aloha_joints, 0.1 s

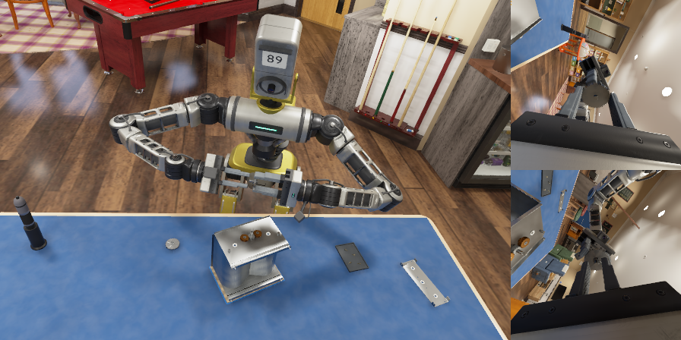R joints 76 59 -77 119 -13 31 -37, 380 -23 1094, 0 100 0, -71 0 71, 22. L joints 52 50 -47 119 -45 38 -138, 382 16 1096, 0 -100 0, 11 0 99, 48. Torso joints 358. Base. Camera 1137 60 1759, -77 -6 -63, -16 98 11
[0.912, 0.870, -0.824, 2.077, -0.792, 0.672, -2.404, 0.43, 1.321, 1.031, -1.340, 2.083, -0.225, 0.543, -0.642, 0.20, 0.358, 0.000, 0.000, 0.000]

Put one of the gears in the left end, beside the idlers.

[0.943, 0.843, -0.835, 2.015, -0.796, 0.752, -2.429, 0.34, 1.301, 1.107, -1.329, 2.065, -0.246, 0.663, -0.683, 0.20, 0.358, 0.000, 0.000, 0.000]
